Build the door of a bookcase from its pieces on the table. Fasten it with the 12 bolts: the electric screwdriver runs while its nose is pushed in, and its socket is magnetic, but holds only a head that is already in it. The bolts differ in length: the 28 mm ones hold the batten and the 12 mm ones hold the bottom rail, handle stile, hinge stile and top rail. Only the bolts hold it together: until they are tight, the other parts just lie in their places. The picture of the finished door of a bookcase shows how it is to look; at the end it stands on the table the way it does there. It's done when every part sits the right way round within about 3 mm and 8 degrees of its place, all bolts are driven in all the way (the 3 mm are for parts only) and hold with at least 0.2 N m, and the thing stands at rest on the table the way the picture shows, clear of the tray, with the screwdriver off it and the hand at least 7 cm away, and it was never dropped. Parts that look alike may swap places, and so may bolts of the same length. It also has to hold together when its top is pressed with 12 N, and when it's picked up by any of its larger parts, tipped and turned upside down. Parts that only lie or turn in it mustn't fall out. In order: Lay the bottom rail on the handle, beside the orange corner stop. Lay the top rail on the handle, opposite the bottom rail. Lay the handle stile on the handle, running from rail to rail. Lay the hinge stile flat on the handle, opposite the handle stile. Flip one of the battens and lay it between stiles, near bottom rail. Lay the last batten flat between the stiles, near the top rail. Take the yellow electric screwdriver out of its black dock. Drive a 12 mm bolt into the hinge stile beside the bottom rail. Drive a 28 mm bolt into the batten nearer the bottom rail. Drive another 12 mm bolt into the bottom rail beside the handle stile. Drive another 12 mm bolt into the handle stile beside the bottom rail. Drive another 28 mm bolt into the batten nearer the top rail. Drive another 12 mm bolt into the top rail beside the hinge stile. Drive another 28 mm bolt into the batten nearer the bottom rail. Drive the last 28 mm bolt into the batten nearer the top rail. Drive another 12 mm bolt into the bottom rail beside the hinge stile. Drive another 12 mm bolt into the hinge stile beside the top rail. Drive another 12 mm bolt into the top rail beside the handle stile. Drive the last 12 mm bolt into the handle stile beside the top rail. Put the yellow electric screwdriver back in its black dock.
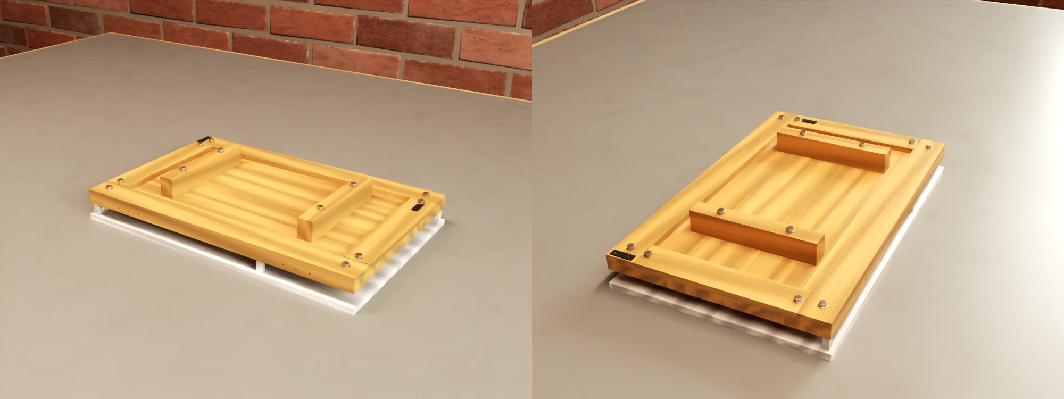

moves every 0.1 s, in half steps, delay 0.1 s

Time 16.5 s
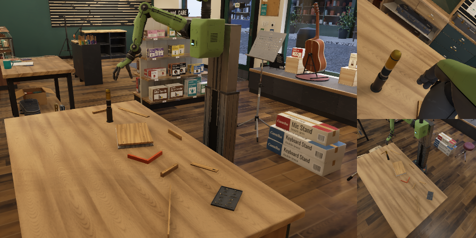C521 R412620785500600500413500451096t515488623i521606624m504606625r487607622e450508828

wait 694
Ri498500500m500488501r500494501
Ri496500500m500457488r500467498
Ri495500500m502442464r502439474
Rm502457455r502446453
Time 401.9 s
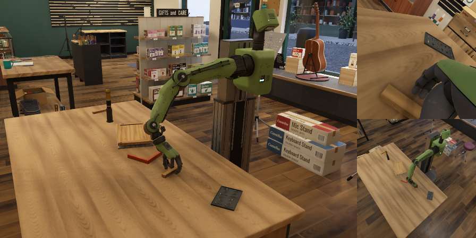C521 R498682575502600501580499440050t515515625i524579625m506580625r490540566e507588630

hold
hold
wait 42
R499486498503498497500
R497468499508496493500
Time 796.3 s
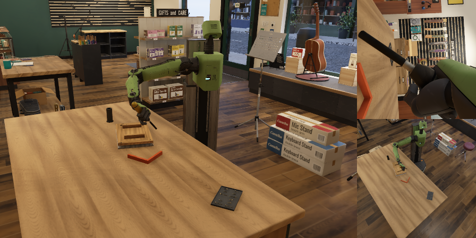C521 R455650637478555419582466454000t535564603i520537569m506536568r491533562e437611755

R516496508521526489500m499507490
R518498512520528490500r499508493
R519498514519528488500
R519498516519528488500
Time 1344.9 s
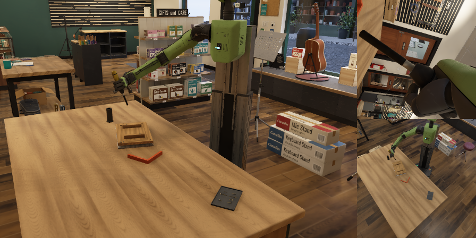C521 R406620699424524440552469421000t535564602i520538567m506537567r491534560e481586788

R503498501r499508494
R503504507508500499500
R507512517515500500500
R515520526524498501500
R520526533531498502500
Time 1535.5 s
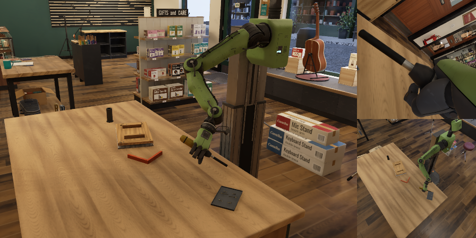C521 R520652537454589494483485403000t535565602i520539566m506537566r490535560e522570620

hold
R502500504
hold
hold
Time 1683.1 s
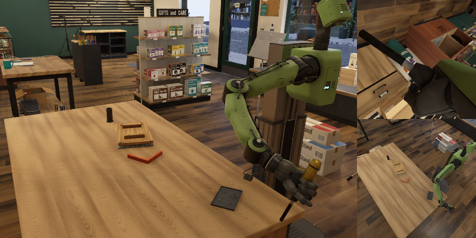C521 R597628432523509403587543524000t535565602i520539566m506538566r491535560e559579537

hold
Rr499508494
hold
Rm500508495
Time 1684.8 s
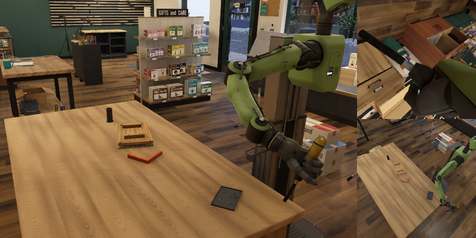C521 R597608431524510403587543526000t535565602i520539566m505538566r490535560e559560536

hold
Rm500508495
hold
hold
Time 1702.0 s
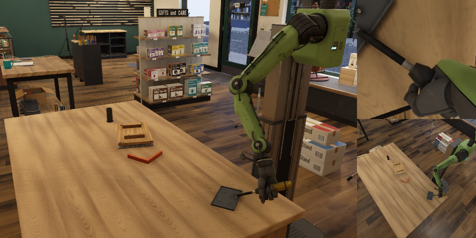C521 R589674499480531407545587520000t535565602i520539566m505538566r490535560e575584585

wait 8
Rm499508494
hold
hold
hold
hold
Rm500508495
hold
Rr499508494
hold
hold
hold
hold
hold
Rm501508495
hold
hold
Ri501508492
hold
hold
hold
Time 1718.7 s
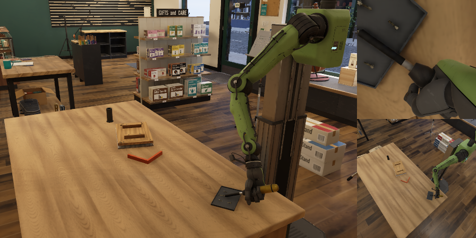C521 R575677499473533410546587517000t535565602i520539566m505538566r490535560e573582583

R494498507
Rm500508494
R500498506502498499500
R499498507
R498498505
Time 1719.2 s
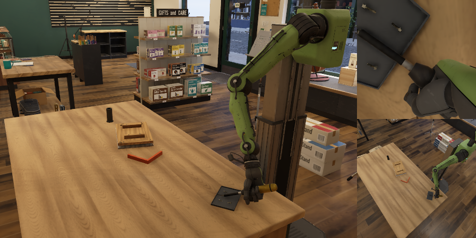C521 R574677500473533410546587518000t535565602i520539566m505538566r490535560e572582583

hold
R498496505
R498492505
R498490505i501508491
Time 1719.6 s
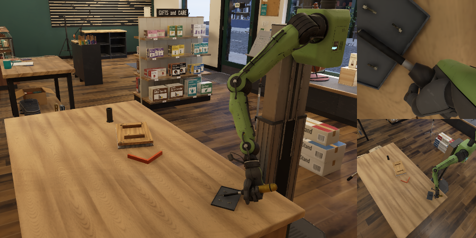C521 R574676500473533410546587518000t535565602i520539566m505538566r490535560e572582583

R498490505
R498490505
R498490505
R502492504
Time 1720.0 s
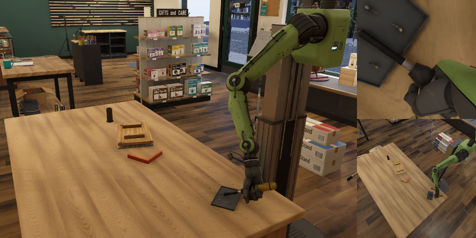C521 R573675500473533410546587518000t535565602i520539566m506538566r490535560e571580583

R503492503
R505488502
R507482501502498499500
R507476501
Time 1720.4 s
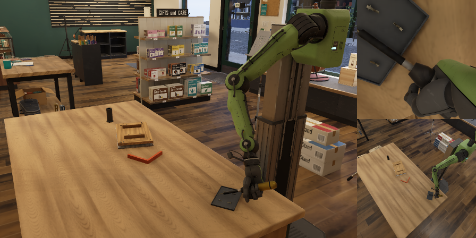C521 R573674500473533410546587518000t535565602i520539566m506538566r490535560e570579583

R507474501504500498500r499507493
R505480502
hold
hold
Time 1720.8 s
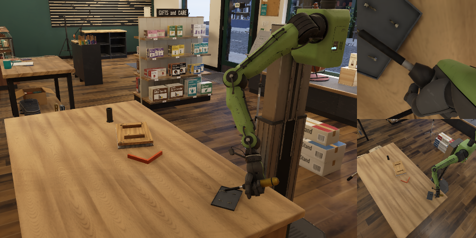C521 R575670500474534410547586519000t535565602i520539566m506538566r490535560e567576583

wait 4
Rm499508495
Rr500508494
hold
hold
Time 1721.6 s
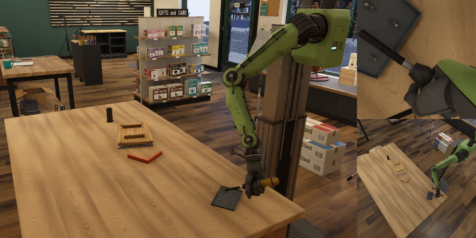C521 R575670499474534410547586519000t535565602i520539566m505538566r490535560e567576582

Rm500508495
hold
hold
hold
hold
Rr499508494
hold
hold
hold
hold
Rm500508495
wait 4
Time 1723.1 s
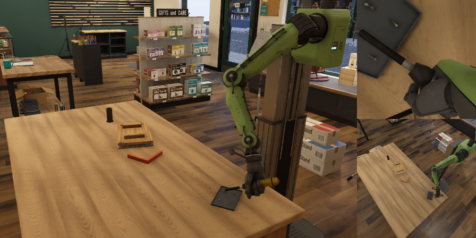C521 R575670499474534410547586519000t535565602i520539566m505538566r490535560e567576582

hold
Rm501508494
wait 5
Rm499508494
hold
hold
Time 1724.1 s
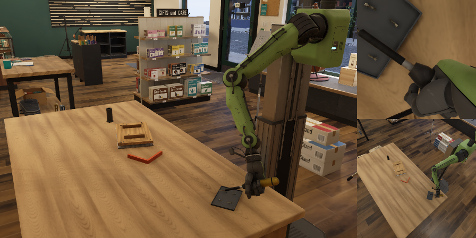C521 R575670499474534410547586519000t535565602i520539566m506538566r490535560e567576582

Rm500508495
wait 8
Ri501508492
hold
hold
hold
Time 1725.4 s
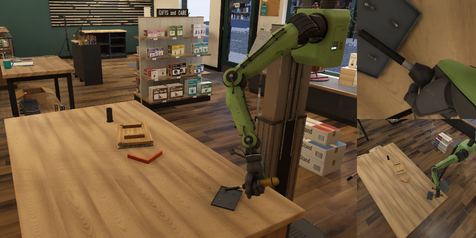C521 R575670499474534410547586519000t535565602i520539566m506538566r490535560e567576582

hold
hold
hold
Rm500508494
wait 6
R501494502
R504480490498496494500
R507464475495494487500
R515448462491490478500
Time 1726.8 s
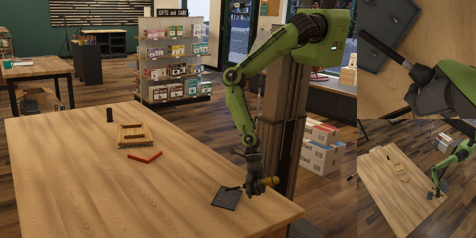C521 R575667497476533409548586518000t535565602i520539566m506538566r490535560e566575582

R521438452491488473500i500508491
R531432448492486469500
R538432450494486466500
R541436453496486465500
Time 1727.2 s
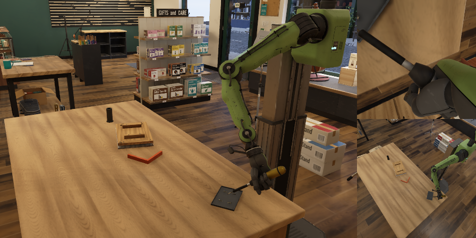C521 R581655487490531405563576518000t535565602i520539566m506538566r490535560e560567575

R544436454496486465500i501508491
R545438451498488464500
R545440451496490463500
R544444449496492463500m499508495
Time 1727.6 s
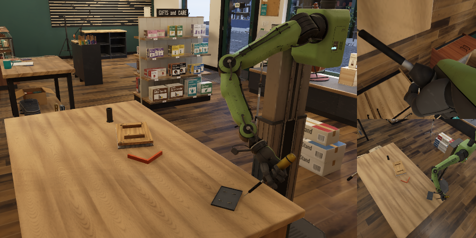C521 R591642477506529404579557523000t535565602i520539566m506538566r490535560e557559566

R540446451494496464500
R538450450492500464500
R535456453489502463500
R533464454489504463500
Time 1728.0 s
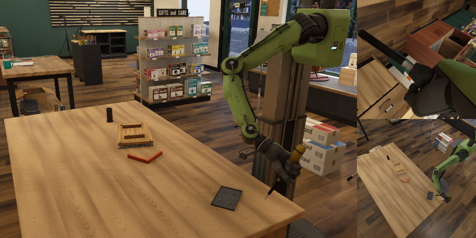C521 R599631466515521403591536522000t535565602i520539566m505538566r490535560e559561561

R533472454488508466500
R530482457489510468500
R529488464492510471500
R524494473495508476500m500508494
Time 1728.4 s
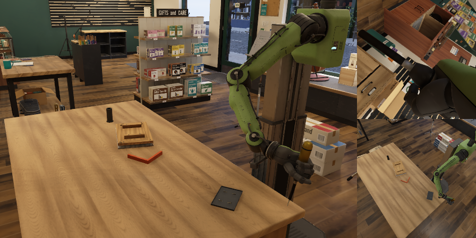C521 R605626457513509401598514515000t535565602i520539566m505538566r490535560e566572559

R518498482496506484500
R511500491499504492500
hold
hold
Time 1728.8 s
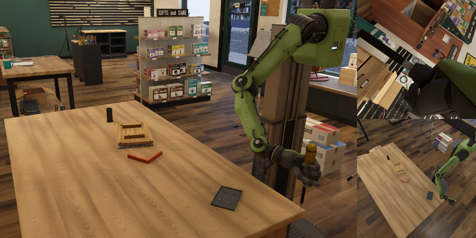C521 R609626454510505401599504511000t535565602i520539566m505538566r490535560e573578558

Rm501508495
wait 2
B499500500
B494500500
Ri501508492 B485500500
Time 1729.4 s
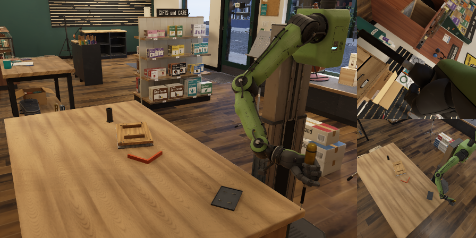C521 R609626454510505401599504511000t535565602i520539566m506538566r490535560e573578558

Rm499508495 B477500500
B469500500
B461500500
B454500500
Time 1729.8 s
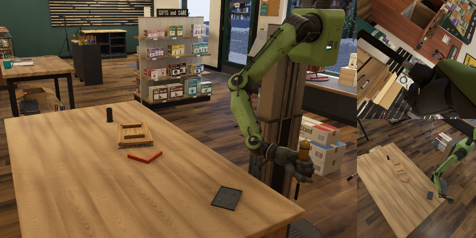C521 R604626461510505401599504511000t535565602i520539566m505538566r490535560e568578565

B448500500
B442500500
B437500500
B433500500
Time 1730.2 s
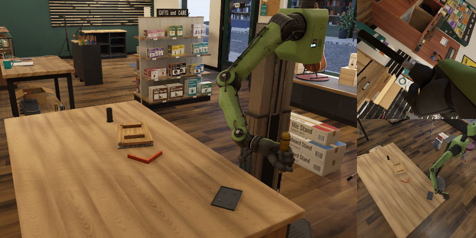C521 R594626480510505401599504511000t535565602i520539566m505538566r490535560e558578584

B430500500
B427500500
B426500500
B426500500
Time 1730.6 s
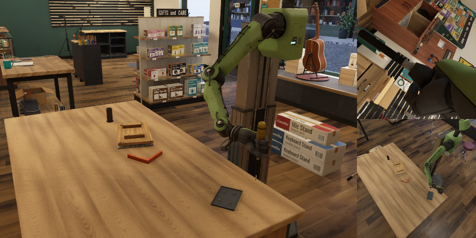C521 R580626505510505401599504511000t535565602i520539566m505538566r490535560e544578609

B426500500
Rm500508494 B427500500
B429500500
B433500500
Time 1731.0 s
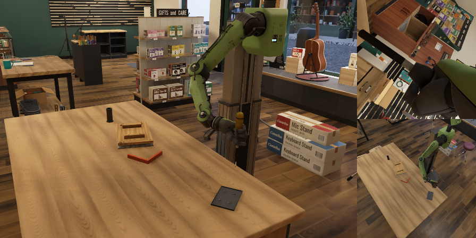C521 R565626532510505401599504511000t535565602i520539566m505538566r490535560e529578636

B438500500
B443500500
B448500500
B455500500
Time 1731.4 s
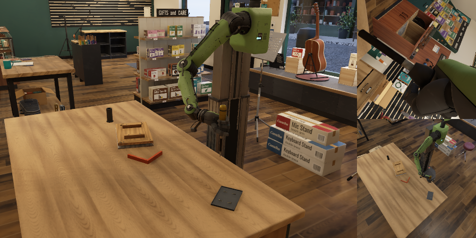C521 R552626555510505401599504511000t535565602i520539566m505538566r490535560e516578659

B462500500
B470500500
B477500500
B486500500
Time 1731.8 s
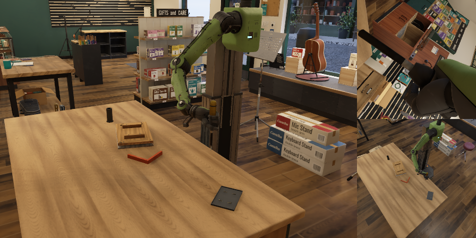C521 R544626570510505401599504511000t535565602i520539566m505538566r490535560e508578674

B494500499
R499500498 B499500495
R490504497 B501500487
R474508500 B501500477
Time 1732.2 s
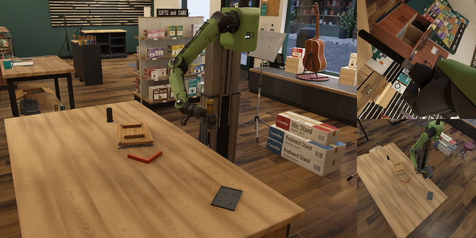C521 R541626573510505401599504510000t535565602i520539566m505538566r490535560e506578677

R458510504502502499500 B500500466
R451512507 B500500457
R450512510501502502500 B500500449
R454512510501504502500m500508495 B500500442
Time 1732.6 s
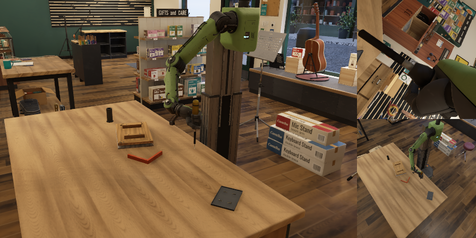C521 R520628579500506400600504500000t535565602i520539566m505538566r490535560e501578684

R459512510 B500500435
R460510514500504500500 B500500429
R464508517 B500500424
R468506517r499508494 B500500420
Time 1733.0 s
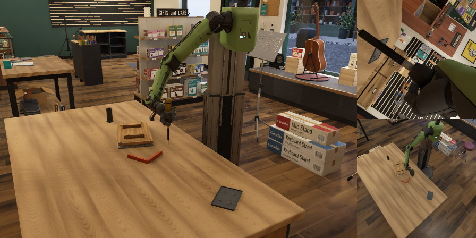C521 R484631599480506402598505480000t535565602i520539566m505538566r490535560e494578701

R476506516499502498500 B500500417
R482504514499502498500 B500500415
R487504512500502500500i500508491 B500500415
B500500415
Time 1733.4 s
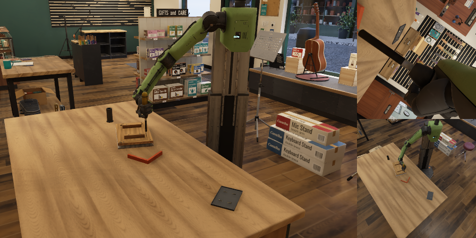C521 R451632633456505410590503456000t535565602i520539566m505538566r490535560e489578724

B500500417
R505498496 B500500420
R508496488 B500500425
R511494480502500499500 B500500429
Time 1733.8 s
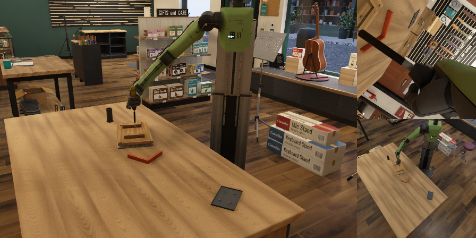C521 R430632671436504424577504436000t535565602i520539566m505538566r490536560e489578749

R514494477502498499500 B500500435
R516492472 B500500443
R519490466502498499500i501508492 B500500451
R520488459502496499500 B500500459
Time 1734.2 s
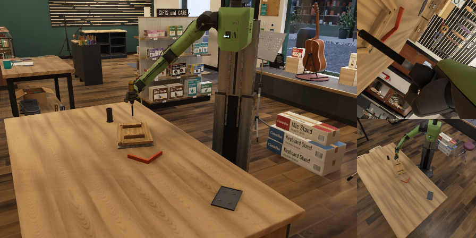C521 R423631699423505436564504423000t535565602i520539566m505538566r490536560e495578770

R521486457 B500500468
R522484454501496497500 B500500478
R522484454 B500500488
R523484456
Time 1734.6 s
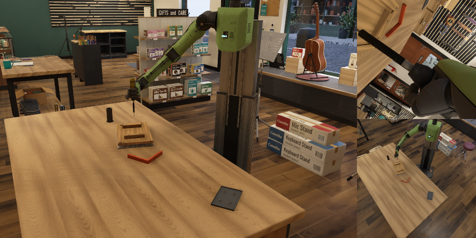C521 R424629707418505443557504418000t535565602i520539566m505538566r490536560e499578780

R521484461500496500500
R516488472
R511492485
hold
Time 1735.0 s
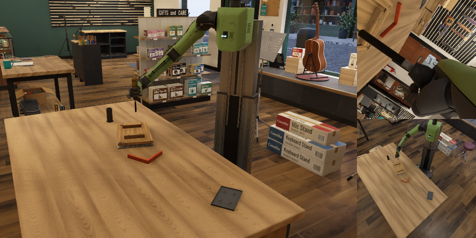C521 R427626700419505442558504419000t535565602i520539566m505538566r490536560e501578782

hold
hold
R502498499
hold
hold
